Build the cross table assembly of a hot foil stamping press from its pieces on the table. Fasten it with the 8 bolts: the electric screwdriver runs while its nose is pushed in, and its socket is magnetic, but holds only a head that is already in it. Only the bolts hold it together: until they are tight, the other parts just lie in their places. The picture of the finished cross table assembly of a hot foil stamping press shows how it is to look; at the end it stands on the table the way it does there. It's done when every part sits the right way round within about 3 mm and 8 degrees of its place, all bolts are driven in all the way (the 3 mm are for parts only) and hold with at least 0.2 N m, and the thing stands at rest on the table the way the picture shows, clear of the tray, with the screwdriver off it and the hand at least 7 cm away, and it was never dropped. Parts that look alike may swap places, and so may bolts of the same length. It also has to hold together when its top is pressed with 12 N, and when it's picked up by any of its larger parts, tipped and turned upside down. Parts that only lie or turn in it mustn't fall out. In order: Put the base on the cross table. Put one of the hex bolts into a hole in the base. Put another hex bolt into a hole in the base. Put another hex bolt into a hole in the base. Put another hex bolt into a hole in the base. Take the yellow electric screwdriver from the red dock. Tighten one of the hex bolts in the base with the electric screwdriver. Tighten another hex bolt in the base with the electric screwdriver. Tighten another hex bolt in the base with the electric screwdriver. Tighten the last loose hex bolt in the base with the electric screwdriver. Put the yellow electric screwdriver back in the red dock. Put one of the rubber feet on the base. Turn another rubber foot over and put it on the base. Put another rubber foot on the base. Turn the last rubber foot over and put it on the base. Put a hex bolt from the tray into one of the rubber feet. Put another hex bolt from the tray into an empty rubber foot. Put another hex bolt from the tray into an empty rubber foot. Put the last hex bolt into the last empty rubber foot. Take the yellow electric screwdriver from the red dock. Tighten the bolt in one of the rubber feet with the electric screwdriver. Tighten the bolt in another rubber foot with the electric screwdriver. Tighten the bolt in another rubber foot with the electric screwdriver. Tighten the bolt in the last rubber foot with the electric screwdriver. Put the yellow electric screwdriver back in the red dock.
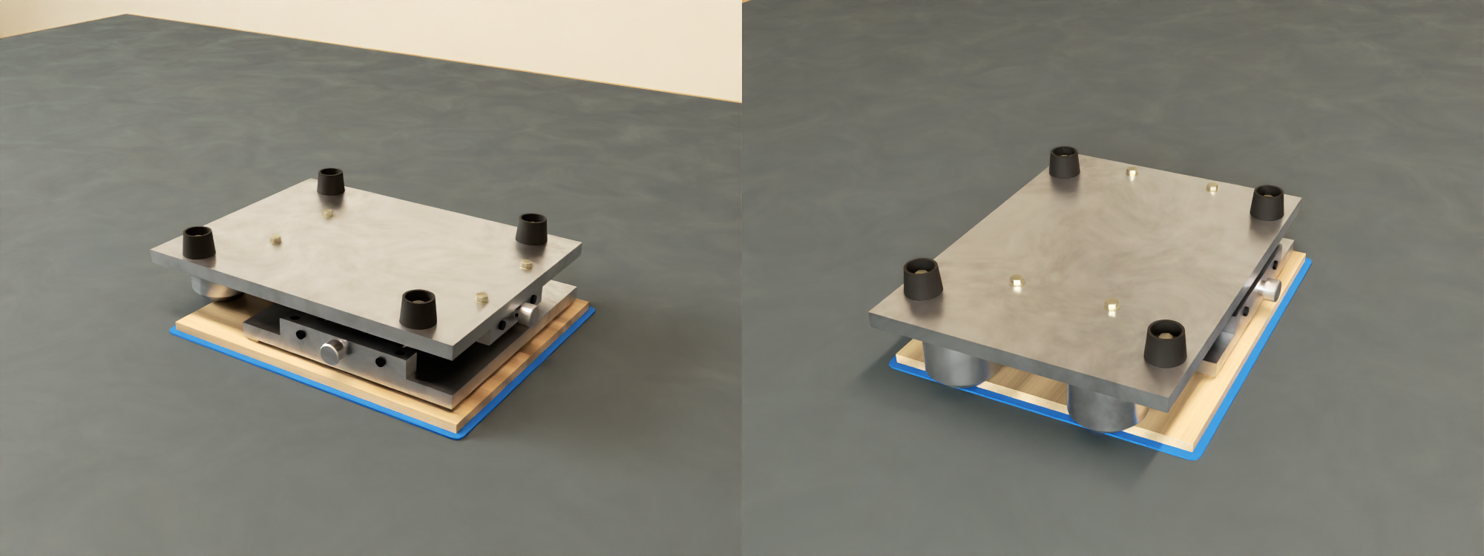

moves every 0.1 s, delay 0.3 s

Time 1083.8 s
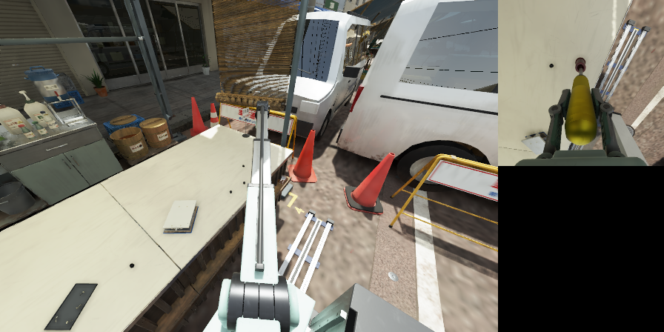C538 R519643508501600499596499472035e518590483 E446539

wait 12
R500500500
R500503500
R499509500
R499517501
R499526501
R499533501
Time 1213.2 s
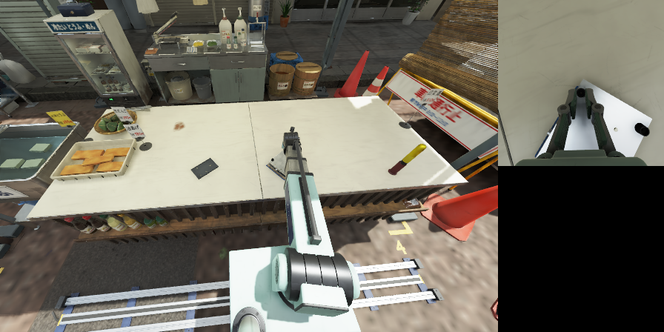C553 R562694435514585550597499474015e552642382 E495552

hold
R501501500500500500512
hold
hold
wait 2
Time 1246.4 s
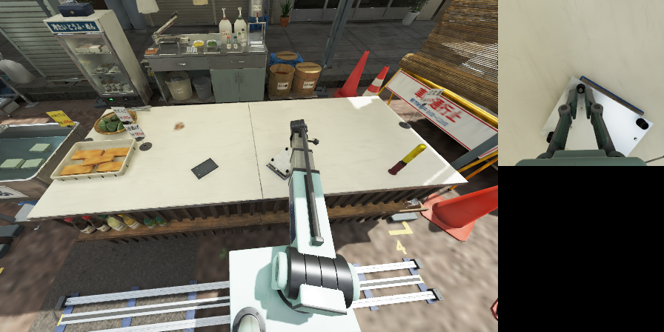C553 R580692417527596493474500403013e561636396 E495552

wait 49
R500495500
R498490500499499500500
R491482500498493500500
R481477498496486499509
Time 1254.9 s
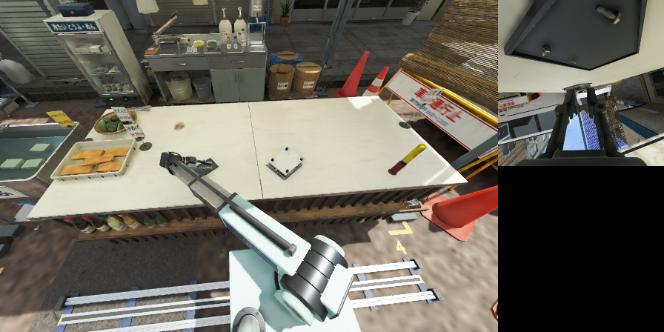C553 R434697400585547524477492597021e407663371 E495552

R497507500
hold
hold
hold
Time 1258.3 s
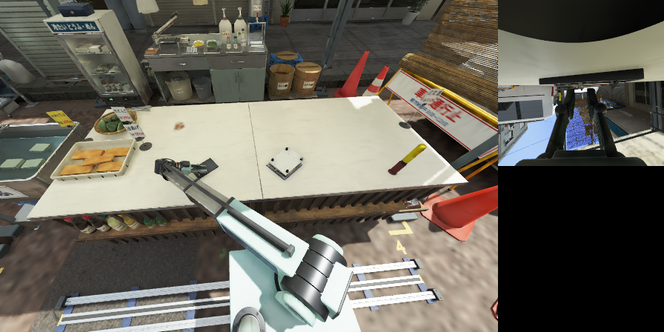C553 R430702399586544526471500596021e401670370 E495552

R500507501500506500500
R500508501
R500508500500503500500
R500507500
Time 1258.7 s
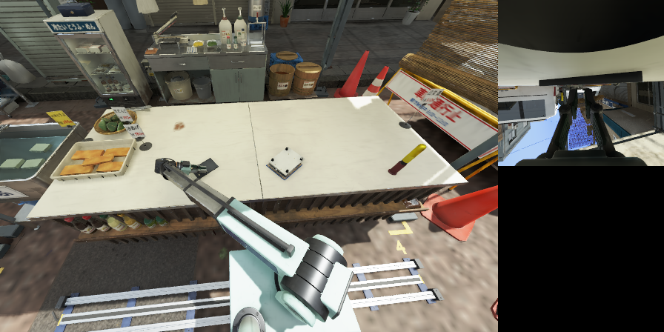C553 R430703399587545522475500597012e400671372 E495552

hold
hold
R500502500499500500488
hold
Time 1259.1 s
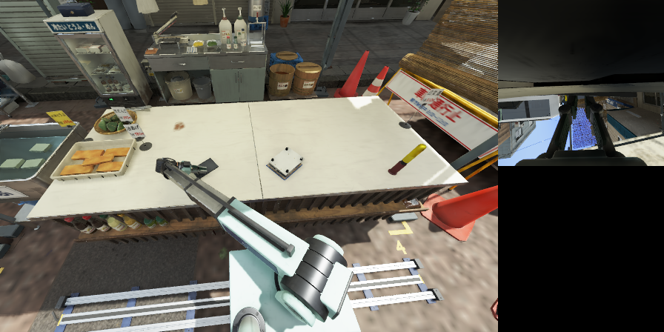C553 R430705400588544519479500598012e400673374 E495552

hold
R499501500
hold
hold
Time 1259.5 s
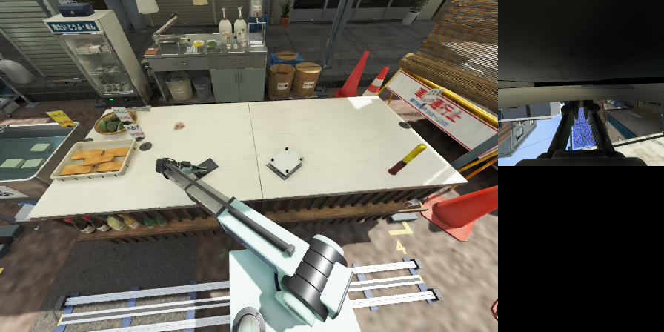C553 R430705400588544519479501598007e399673374 E495552

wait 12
R501497500500500501500
R502492501500500502500
R511486503500501504500
R520478505500502507500
R535475509500503511500
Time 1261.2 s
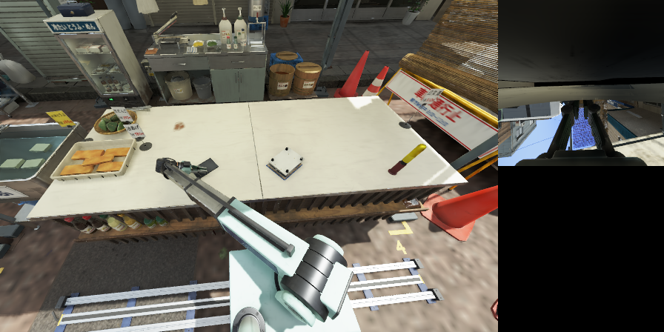C553 R430705400588545519479501598006e400672374 E495552

R547474513501504515500
R557477516501505517500
R561480518501505519500
R562483519501505519500
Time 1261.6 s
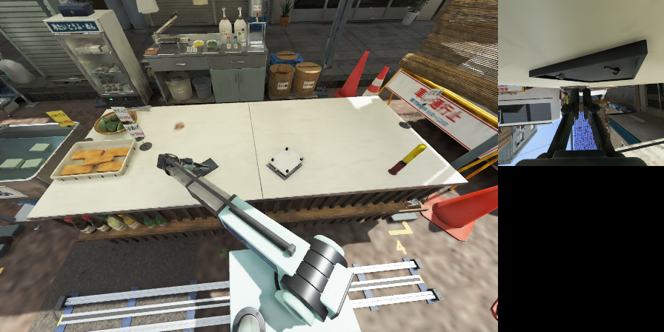C553 R437698401584552517481499598006e411661376 E495552

R562485519501505519500
R563487517501505519500
R564489515500505519500
R564490515500505519500
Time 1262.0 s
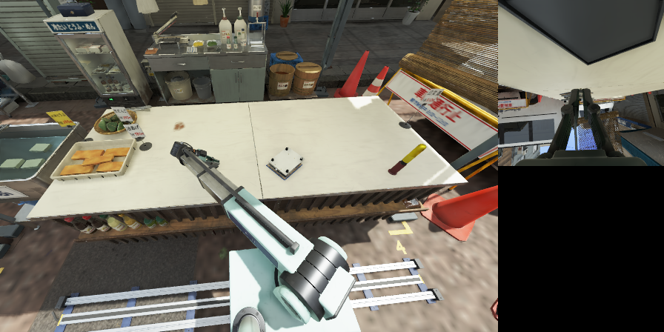C553 R456692407573567513487495599006e435648382 E495552

R563491517500505519500
R563491518501505519500
R563491518501505518500
R564490518501505518500
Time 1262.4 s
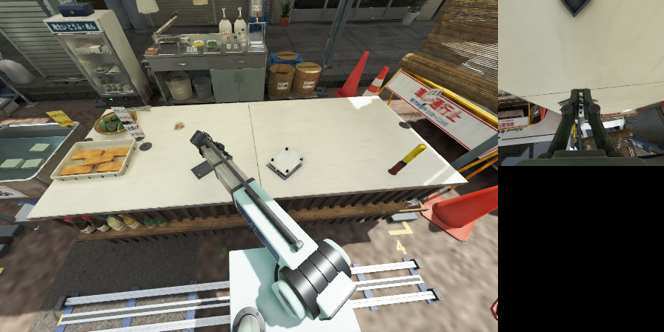C553 R479688413556583509495493600006e461638387 E495552

R565491519501505519500
R565492519501505519500
R566494518501505519500
R565494517501506519500
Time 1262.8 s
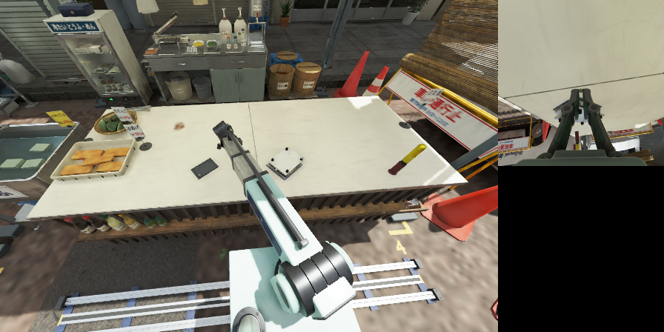C553 R499685418538592507502492600006e487631391 E495552

R566494516501506518500
R565494517501506518500
R565496517500505518500
R565497518500505519500
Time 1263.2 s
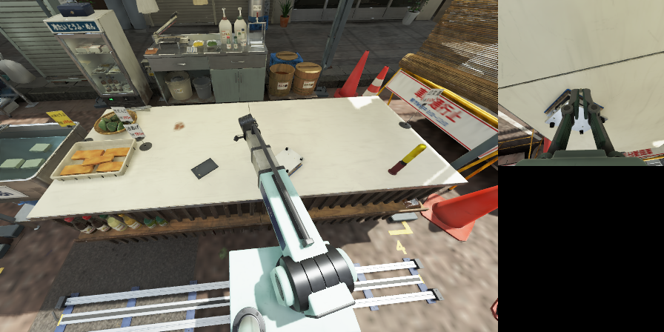C553 R520683424518598506510492599006e514627396 E495552

R564498518501505519500
R564499519501505519500
R564501520501505519500
R561506519500505518500
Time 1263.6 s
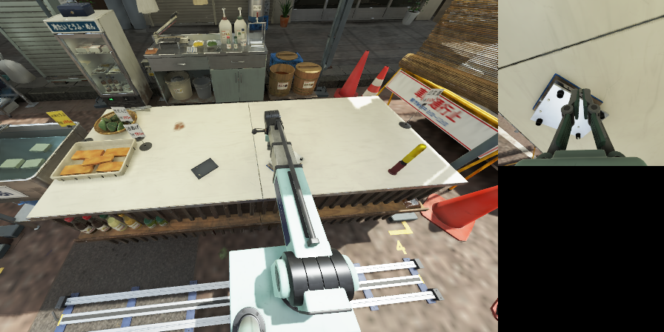C553 R538682428501600506516494599006e541625401 E495552

R555510517500505516500
R541514512500504512500
R528516507500503508500
R515515503500501505500
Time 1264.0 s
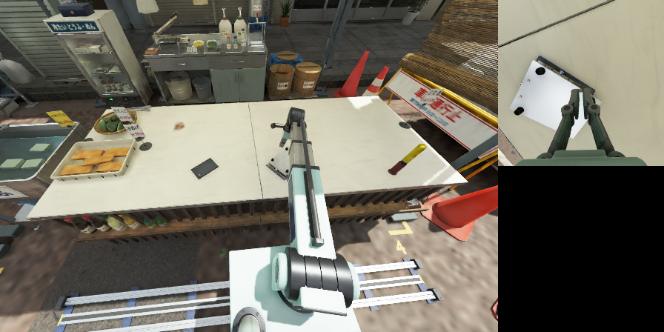C553 R560683435478597507523498597006e568627406 E495552

R507512501
hold
R501503500
hold
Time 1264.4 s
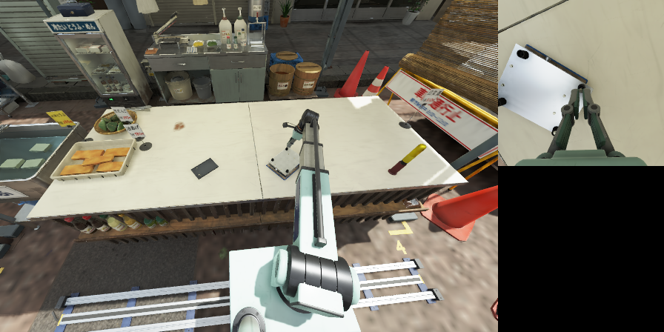C553 R567688437471595508525500597006e577632408 E495552

hold
hold
hold
hold
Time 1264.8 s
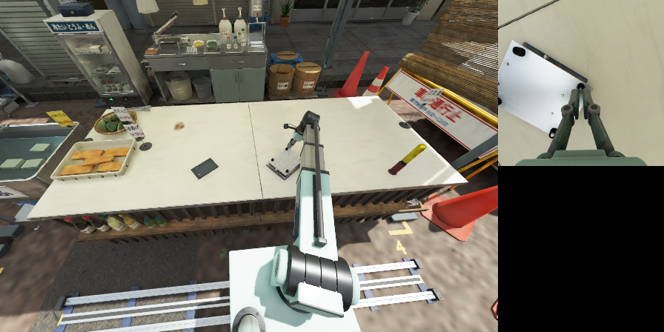C553 R567689437471595508525500597006e578633408 E495552

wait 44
R500501500
R500502500
R499504500500500499500
R499505500
R499505500500500498500
R500503500
hold
hold
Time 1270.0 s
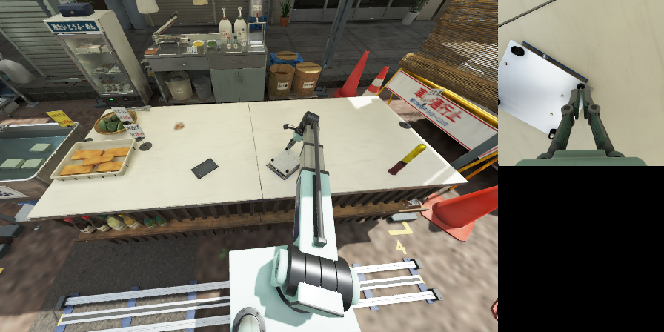C553 R567690437472596508525500597006e577634408 E495552

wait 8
R500501500
R500504500
R500507500
R500507500
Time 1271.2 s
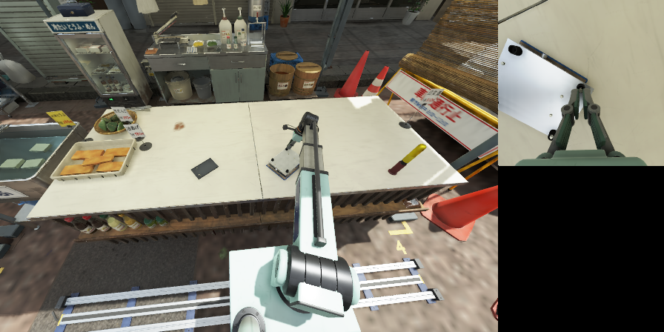C553 R567690437473596508525499597006e577634408 E495552

hold
hold
hold
hold
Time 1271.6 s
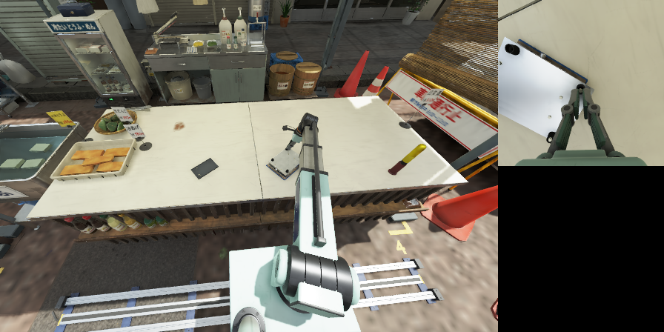C553 R567692437473596508525499597006e577636408 E495552

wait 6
R500500500500500500514
R500500500500500500506
hold
hold
hold
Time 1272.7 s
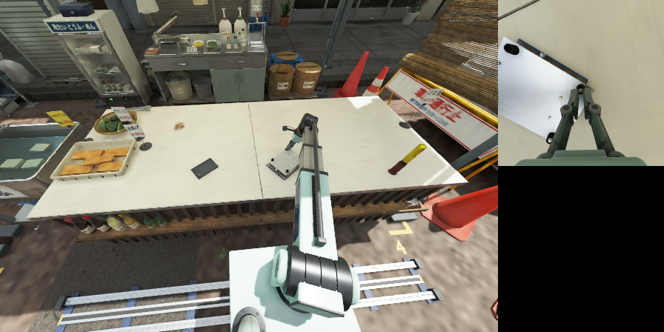C553 R567692437473596508525499597020e577636408 E495552

hold
hold
hold
hold
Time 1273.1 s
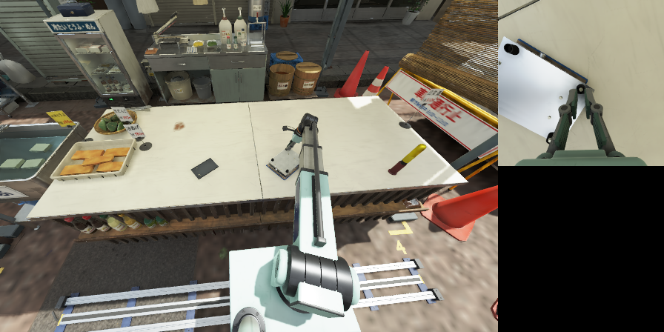C553 R567692437473596508525499597012e577636408 E495552

hold
hold
hold
hold
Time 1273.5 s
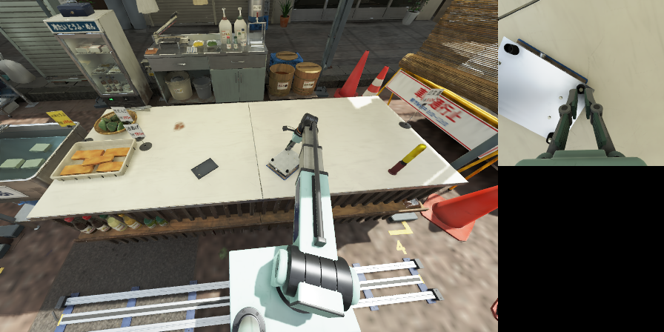C553 R567692437473596508525499597012e577636408 E495552

hold
hold
hold
hold
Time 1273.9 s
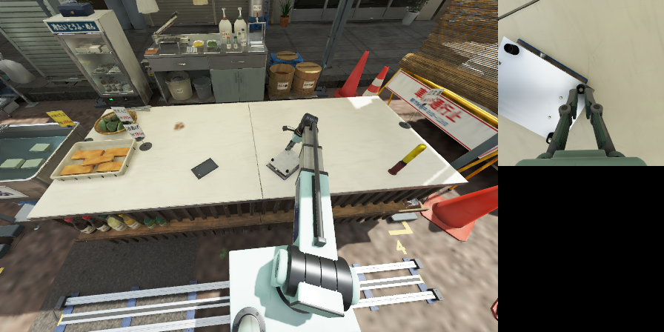C553 R567692437473596508525499597012e577636408 E495552

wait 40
R500498500
R500494500
R496487499
R488479497500501499500
R476475493499501497509
R461477488499501495500
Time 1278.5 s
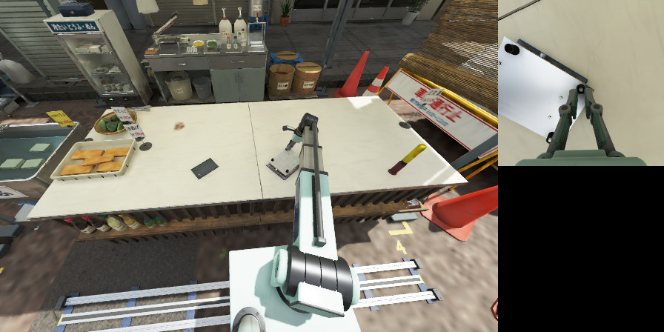C553 R567691437473596508525499597012e577635408 E495552

R449483483498501494500
R440490480498501493500
R436495479498501493500
R433497479498501492500
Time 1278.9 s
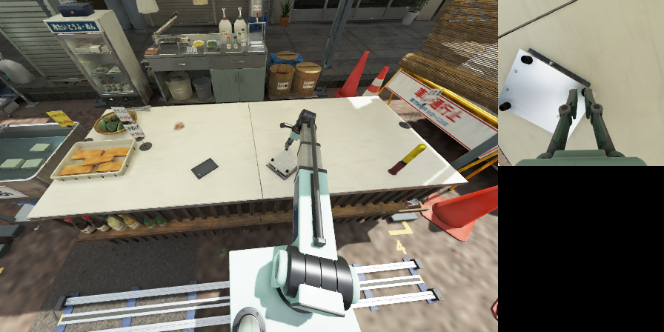C553 R559684434476597507526499596021e566628405 E495552

R433499479497501492500
R433500478497501492500
R434502478497501493500
R434503477498500493500
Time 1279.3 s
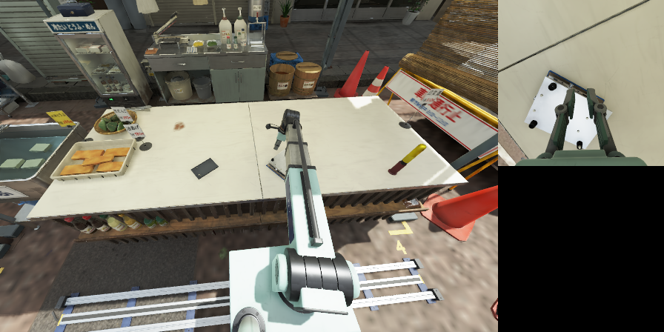C553 R536682427485599505527499596021e544626400 E495552

R434503478498500493500
R433504478498501493500
R434505479497501492500
R434506479497501492500
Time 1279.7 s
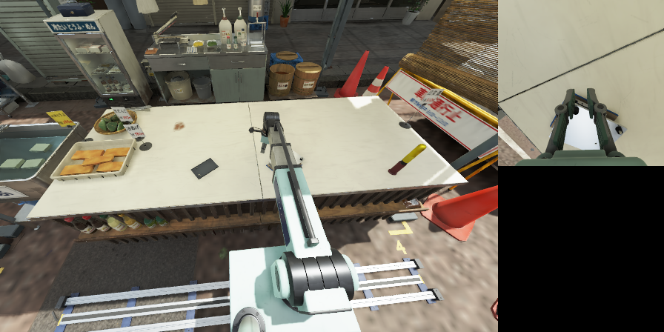C553 R518683421493600502528500596021e522626395 E495552

R434506479497501492500
R433506479498501493500
R432507479498501493500
R432508478498501493500
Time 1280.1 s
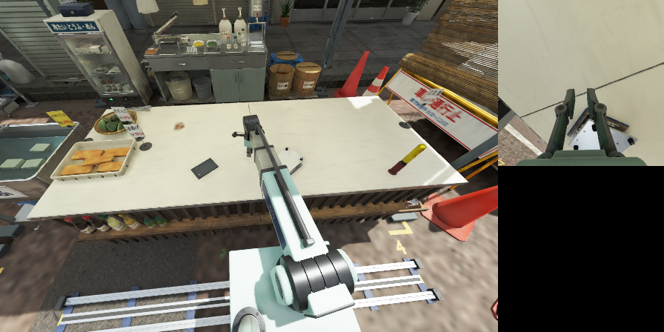C553 R494685414503600499529500596021e500627391 E495552

R432508478497501493500
R433509478497501493500
R433509479497501493500
R433510479497501492500
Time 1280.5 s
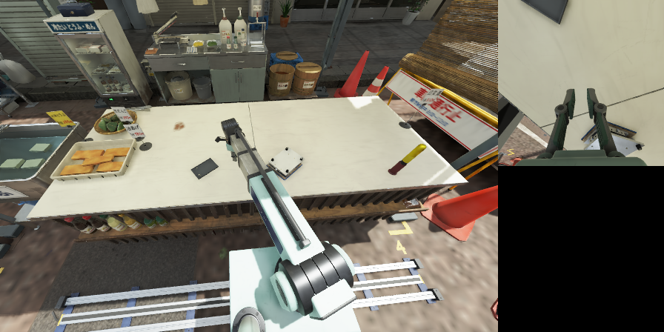C553 R475687408510599497530500595021e478629387 E495552

R433511480497501492500
R434513480497501492500
R436516481498501493500
R439519481498501493500
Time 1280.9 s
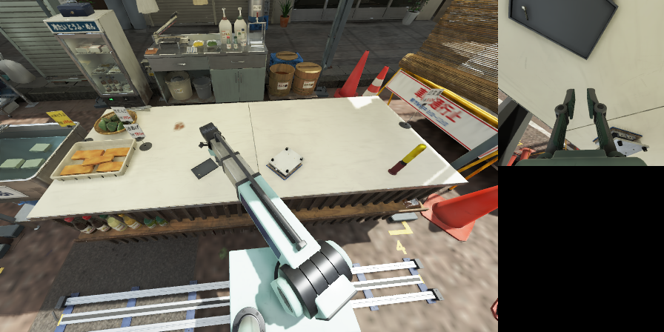C553 R452690401520598494531500595021e455633384 E495552

R447521483498500494500
R459522486498500495500
R472520491
R485515495
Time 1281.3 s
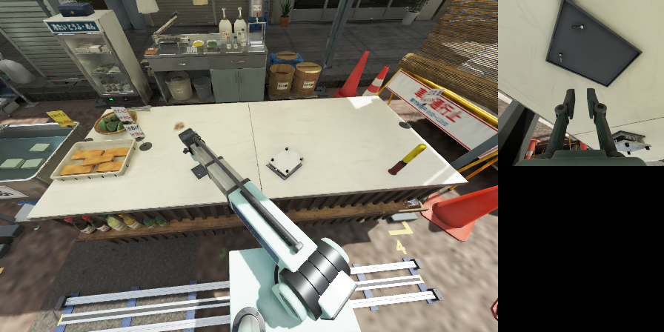C553 R432695395527596491532499595021e433639381 E495552

R493510498
R498505499
hold
hold
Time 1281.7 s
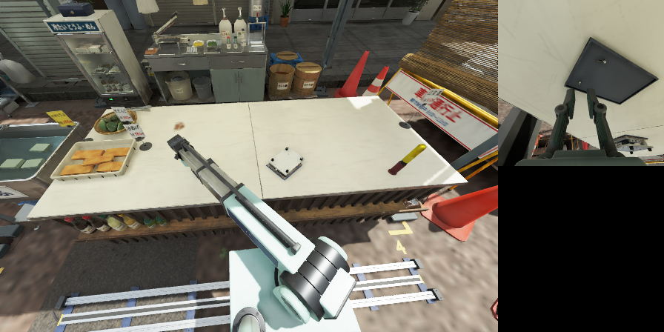C553 R425701393530595490532500595021e425644381 E495552

hold
hold
hold
hold
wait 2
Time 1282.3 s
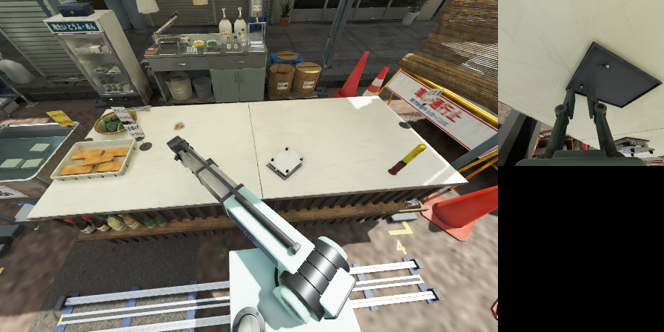C553 R425701393530595490532500595021e425644380 E495552

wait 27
R500500500500500499491
R500500500500502499500
R500501500500504500500
R501502500500507500500
R502504500500509500500
R502506500500509500500
R501507500499507500500
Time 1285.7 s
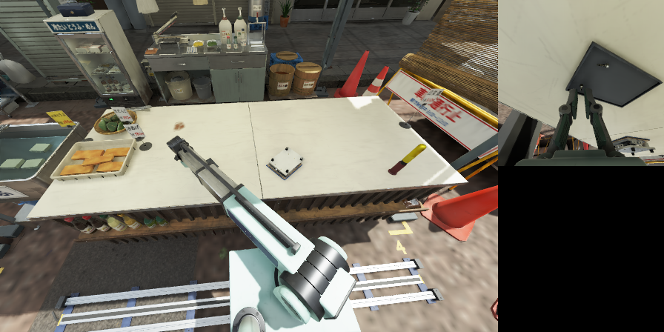C553 R425702393530595489534500594012e425645381 E495552

R500507500
R500506500
R500505500500501500500
hold
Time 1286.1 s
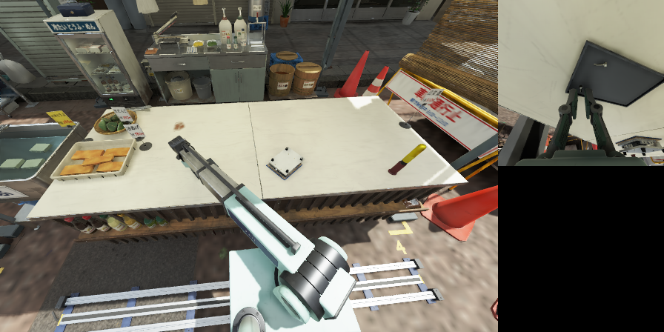C553 R425703393529595486543500590012e426646382 E495552

hold
hold
R500501500500500500494
R500501500500500500494
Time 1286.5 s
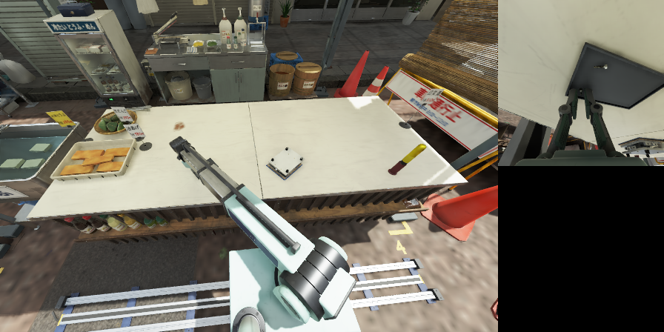C553 R425704393529595486543500590012e426647383 E495552

R500501500500500500494
hold
hold
hold
hold
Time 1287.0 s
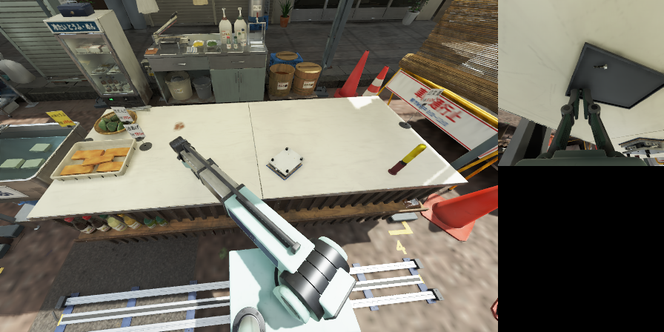C553 R425704393529595486544500590007e426647383 E495552

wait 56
R500500500
R500498501500499500500
R500495501500494500500
R500493502500488500500
R500493503500479500500
R500495504500470500500
R500497505500463500500
R500499505500460500500
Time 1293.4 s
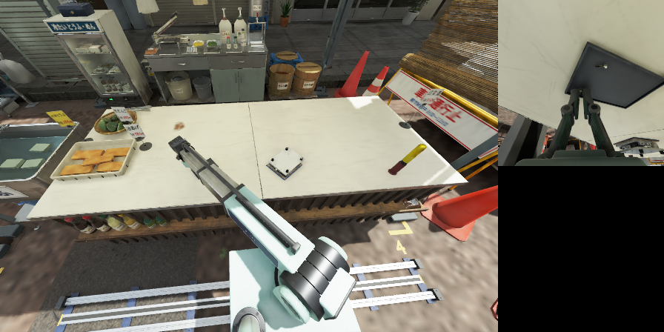C553 R425702394530595490530500595007e426646382 E495552

R500500505500459500500
R500500506501458500500
R500501505501460500500
R499501505501462500500
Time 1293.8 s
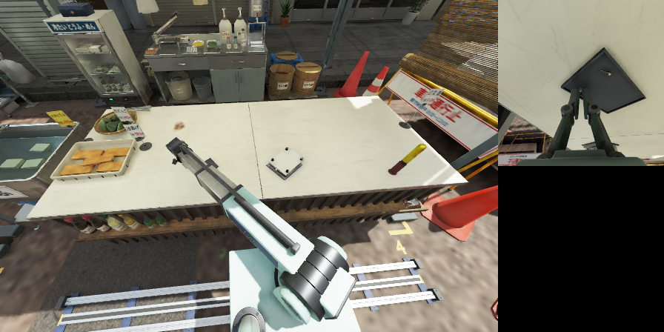C553 R425702395531595503488500599007e425645377 E495552

R499504504500470500500
R499506503500478500500
R499507502500487500500
R499506500
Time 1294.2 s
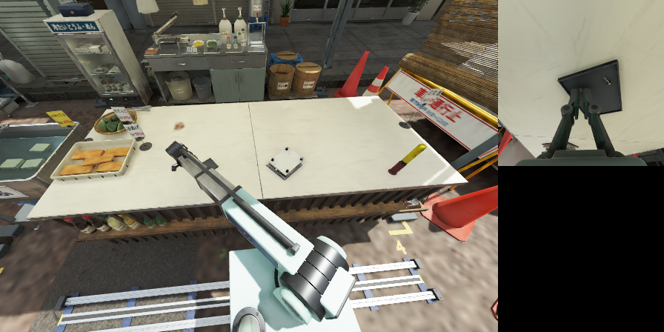C553 R425702397528595515454500589007e427645371 E495552

R499504500
R500502500500499500500
hold
hold
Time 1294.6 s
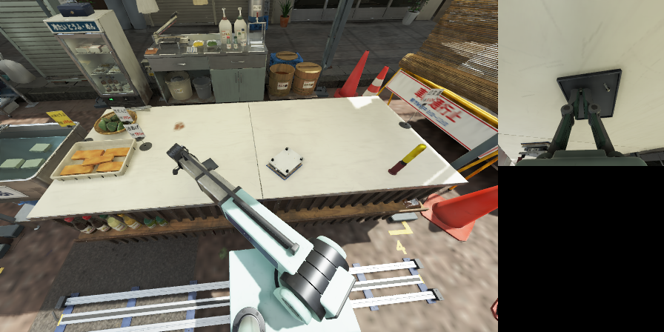C553 R425704397526595518444500583007e428647370 E495552

hold
hold
R500501500500500500506
hold
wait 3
